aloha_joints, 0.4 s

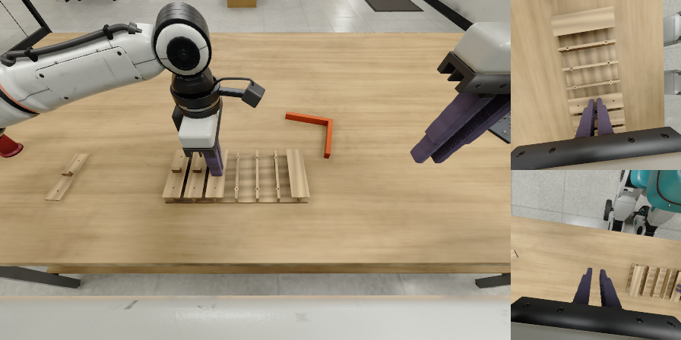R joints 99 63 -69 121 -71 111 -116, 347 -268 168, 0 0 -100, 0 100 0, 18. L joints 83 28 -78 108 87 -100 -11, 409 84 42, 0 0 -100, -100 0 0, 7. Torso joints 214. Base. Camera 142 0 412, 58 0 -82, 0 -100 0
[1.456, 0.493, -1.367, 1.880, 1.518, -1.744, -0.197, 0.05, 1.721, 1.091, -1.207, 2.120, -1.233, 1.946, -2.030, 0.14, 0.214, 0.000, 0.000, 0.000]

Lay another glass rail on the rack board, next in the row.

[1.456, 0.493, -1.368, 1.880, 1.518, -1.744, -0.197, 0.16, 1.721, 1.091, -1.208, 2.121, -1.234, 1.945, -2.030, 0.14, 0.214, 0.000, 0.000, 0.000]
